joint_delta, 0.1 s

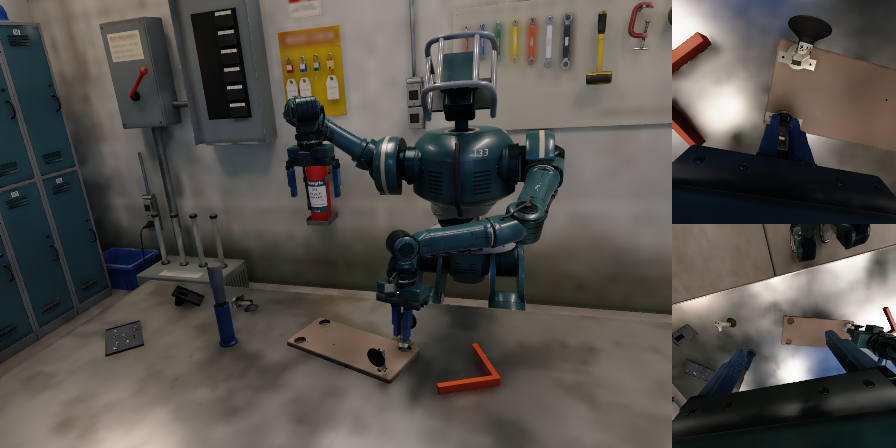R joints -16 128 35 103 -52 94 -149, 386 -328 355, 0 0 -100, 0 100 0, 110. L joints 76 -7 -81 55 -112 87 43, 535 -82 62, 10 -3 -99, -30 -95 0, 14. Torso joints 328. Base. Camera 1499 170 677, -88 -35 -32, -34 93 -10

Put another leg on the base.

L494504500504499494500486
